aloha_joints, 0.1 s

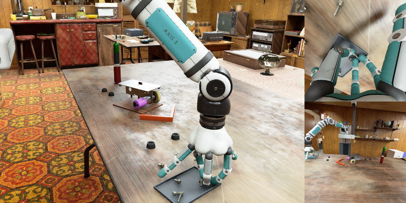R joints 36 72 64 0 44 56, 593 -388 18, 0 0 -100, -3 -100 0, 18, tips 0 -17 146, 112 -36 129, 10 14 146, -10 13 146, -113 -37 129. Torso joints 755. Base. Camera 230 -858 437, 38 86 -35, 92 -40 0
[0.629, 1.259, 1.112, -0.005, 0.769, 0.976, 0.11, 0.000, -0.017, 0.146, 0.112, -0.036, 0.129, 0.010, 0.014, 0.146, -0.010, 0.013, 0.146, -0.113, -0.037, 0.129, 0.755, 0.000, 0.000, 0.000]

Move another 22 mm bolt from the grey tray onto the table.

[0.629, 1.260, 1.112, -0.005, 0.769, 0.976, 0.07, 0.000, -0.013, 0.146, 0.113, -0.036, 0.129, 0.007, 0.011, 0.146, -0.008, 0.010, 0.146, -0.113, -0.037, 0.129, 0.755, 0.000, 0.000, 0.000]
